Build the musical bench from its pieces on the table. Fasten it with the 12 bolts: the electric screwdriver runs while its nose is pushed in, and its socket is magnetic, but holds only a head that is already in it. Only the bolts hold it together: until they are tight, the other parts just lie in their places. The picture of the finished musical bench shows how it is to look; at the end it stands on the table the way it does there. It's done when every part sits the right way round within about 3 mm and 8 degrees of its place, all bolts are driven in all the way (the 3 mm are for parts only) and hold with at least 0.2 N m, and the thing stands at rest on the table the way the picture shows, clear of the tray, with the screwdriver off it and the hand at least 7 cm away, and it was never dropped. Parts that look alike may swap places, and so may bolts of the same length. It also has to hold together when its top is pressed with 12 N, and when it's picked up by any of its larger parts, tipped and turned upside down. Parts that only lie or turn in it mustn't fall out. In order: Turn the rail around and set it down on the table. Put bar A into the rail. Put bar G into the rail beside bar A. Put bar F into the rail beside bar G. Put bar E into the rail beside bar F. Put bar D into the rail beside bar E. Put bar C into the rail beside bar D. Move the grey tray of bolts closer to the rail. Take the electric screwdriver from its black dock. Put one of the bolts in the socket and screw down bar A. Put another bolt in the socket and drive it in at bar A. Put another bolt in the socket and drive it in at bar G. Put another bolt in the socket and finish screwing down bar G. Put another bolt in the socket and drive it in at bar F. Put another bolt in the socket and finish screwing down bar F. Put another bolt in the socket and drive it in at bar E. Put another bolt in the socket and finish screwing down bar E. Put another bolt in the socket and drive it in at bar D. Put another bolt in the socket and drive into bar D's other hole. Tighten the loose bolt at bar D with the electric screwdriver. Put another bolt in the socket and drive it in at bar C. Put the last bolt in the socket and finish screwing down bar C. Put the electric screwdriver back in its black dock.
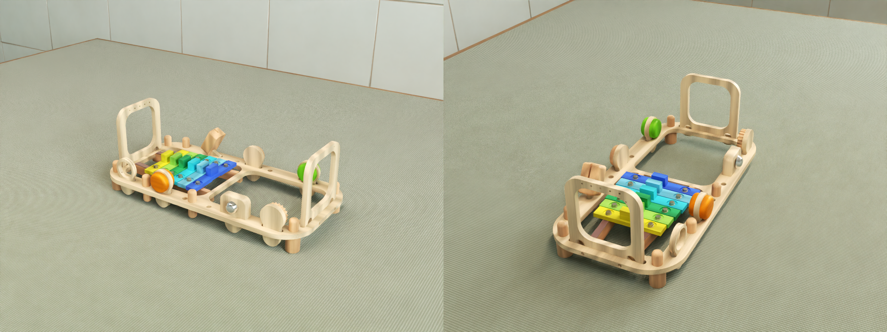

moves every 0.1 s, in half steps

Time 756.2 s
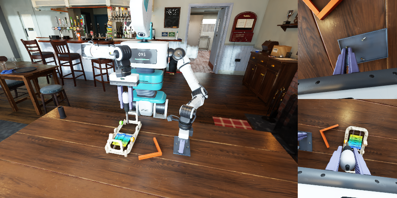C526 R475587410501600499402501519034e419525461 L550658401501600496529503596007e587595468

L500504500
L500504500
hold
L498502500
hold
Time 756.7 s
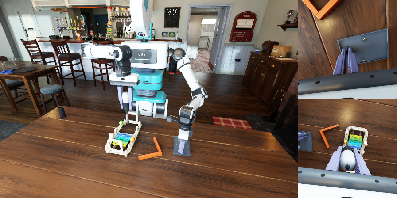C526 R475586410501600498402501519034e419525461 L550658401502600496528503596007e587595469

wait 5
L500500500500500500493
hold
hold
hold
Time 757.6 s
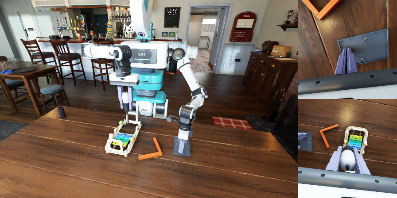C526 R475587410501600499402501519034e419525461 L549658401502600496529503596002e587595468

hold
hold
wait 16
L496490501
L487472504498502500500
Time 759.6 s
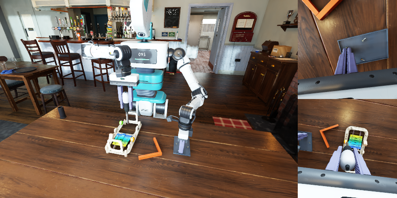C526 R475587410501600499402501519034e419525461 L549658401502600496529503596002e587595468

L479458504494520501500e513488496
L471452505487548502500
L466456506481570503500
L462464508476580500500
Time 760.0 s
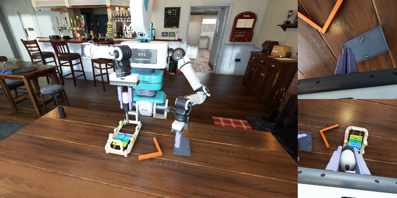C526 R475587410501600499402501519034e419525461 L542647402498599486558513580002e591592469

L460472507474582496500
L459480505473582491500
L459486505473582489500
L459488505470580485500
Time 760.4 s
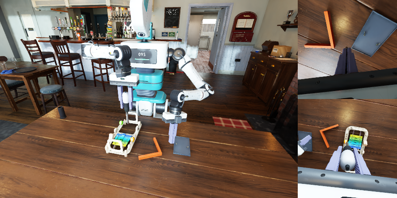C526 R475587410501600499402501519034e419525461 L531642404489595469595519526002e597589471

L461488505469578480500
L462488506469578478500
L465488504468576474500
L465490504464574471500
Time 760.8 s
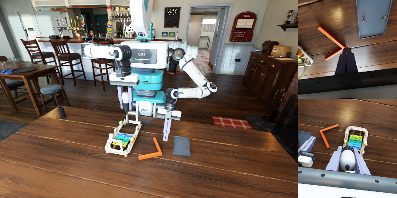C526 R475587410501600499402501519034e419525461 L522640407482588455593500464002e601586471

L464490506463572467500e511484494
L464490506464570463500
L465488504464568461500
L464488506462566459500
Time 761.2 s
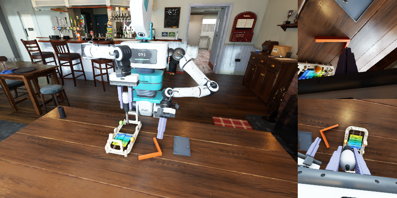C526 R475587410501600499402501519034e419525461 L515638409477578442556462426002e602584469

L466486506459564454500
L467486504458560452500
L467486504460556450500
L465486504460552448500
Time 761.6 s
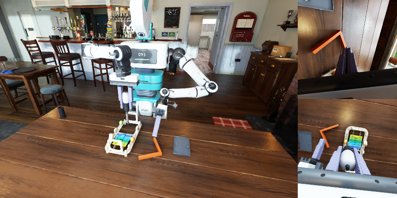C526 R475586410501600498402501519034e419525461 L508636411474567431500428431002e600583467

L465488504460548448500
L466490506460544448500
L468490507460540448500e474500477
L468488507462536449500
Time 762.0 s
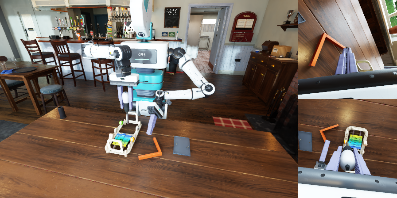C526 R475586410501600498402501519034e419525461 L502634411473554420449422464002e594584463

L468488507466532451500
L470488507467526454500
L470490507467522456500
L470490507469520456500
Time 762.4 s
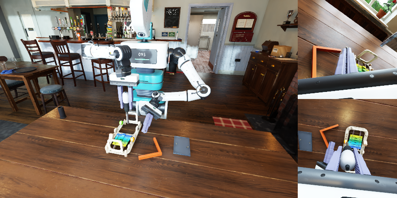C526 R475587410501600499402501519034e419525461 L496631412472542413419441498002e587586459

L472490507471518458500
L472490507473516459500e463500479
R500498502 L470490507472516461500
R501500504 L466490508474514463500
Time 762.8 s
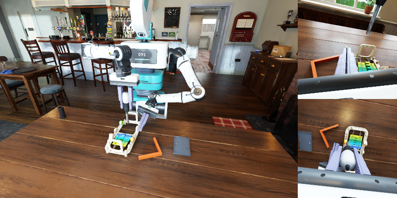C526 R475587410501600499402501519034e419525461 L490628412472530409406472519002e578586455

R503502507 L464488510476510465500
R502506511 L461486512478508466500
R502510513 L461488512484506475500
R502512514 L461490512
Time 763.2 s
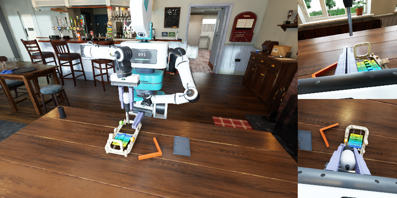C526 R476588412501600498402501519034e418526461 L482624414472521406404500528002e568588453

R502514514 L470492509498502498500
R504514515
R504510511 L498500502
R501504504
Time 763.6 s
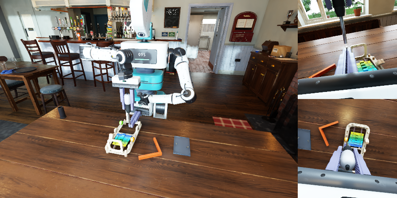C526 R476591415501600498402501519034e416527461 L478623415472521406404501529002e564589453

hold
hold
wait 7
R500498502500502500500
R503498507500514500500
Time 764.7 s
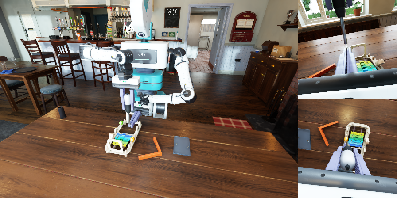C526 R476592415501600499402501519034e416527461 L478623415472521406404501529002e564589453

R504498511500528500500
R504500513500532500500
R502502511500528500500
R501502506500516500500
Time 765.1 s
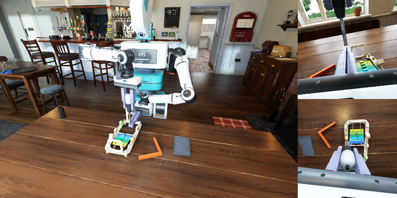C526 R477592417501600498408501540034e415527462 L478623416472521406404501529002e564589453

R500504502
hold
hold
R500500500
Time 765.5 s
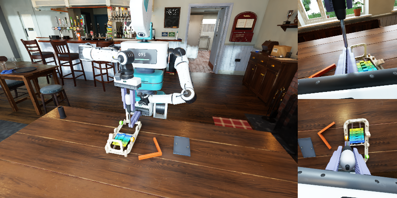C526 R477593418501600498409501542034e415528462 L478623415472521406404501529002e564589453

hold
R498502502
hold
R500500500
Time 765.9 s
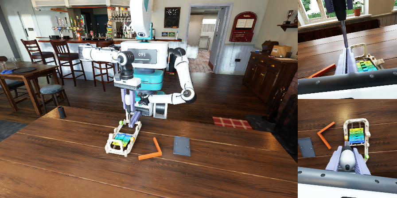C526 R477593418501600498409501542034e414528462 L478623416472521406404501529002e564589453

L500498500
R500498500500500502500
R500498500
hold
